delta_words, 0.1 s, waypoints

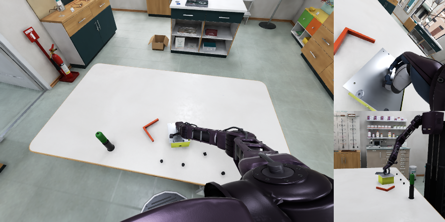R 66 784 404, -6 100 -2, -13 1 99, 5, tips 15 26 91, 15 50 92, 5 38 53, -9 36 47, -18 35 43. Base. Head -18 54. Camera 1635, 0 81 59, 100 0 0

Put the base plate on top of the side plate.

R right 0 tipaway 0 close 5t502518490i504483489m500500500r500500500l500500500 B500500500
